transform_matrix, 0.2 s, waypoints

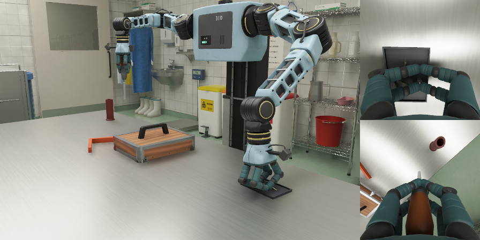R 302 -441 270, 0 0 -100, -71 -71 0, 0, tips 20 -3 130, 19 7 130, -19 5 130, -19 -7 130. L 434 499 -2, 1 13 -99, 100 -6 0, 0, tips 19 6 108, 19 -7 108, -19 -6 107, -19 6 107. Base. Camera 1091 961 366, -62 -76 -22, -77 63 -1
right matrix: 0.706 -0.708 -0.001 0.302 -0.708 -0.706 -0.003 -0.441 0.001 0.003 -1.000 0.270; gripper: 0.000; thumb: 0.020 -0.003 0.130; index: 0.019 0.007 0.130; middle: -0.019 0.005 0.130; ring: -0.019 -0.007 0.130
left matrix: 0.062 0.998 0.006 0.434 0.990 -0.062 0.126 0.499 0.126 -0.002 -0.992 -0.002; gripper: 0.000; thumb: 0.019 0.006 0.108; index: 0.019 -0.007 0.108; middle: -0.019 -0.006 0.107; ring: -0.019 0.006 0.107
base: 0.000 0.000 0.000

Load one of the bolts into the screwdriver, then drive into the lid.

right matrix: 0.714 -0.700 -0.003 0.302 -0.700 -0.714 0.000 -0.440 -0.002 0.002 -1.000 0.270; thumb: 0.018 0.019 0.114; index: 0.019 -0.027 0.105; middle: -0.019 -0.027 0.105; ring: -0.019 0.026 0.106
left matrix: 0.061 0.998 0.006 0.434 0.990 -0.061 0.127 0.499 0.127 -0.001 -0.992 -0.002; thumb: 0.019 0.004 0.107; index: 0.019 -0.004 0.106; middle: -0.019 -0.004 0.107; ring: -0.019 0.005 0.106
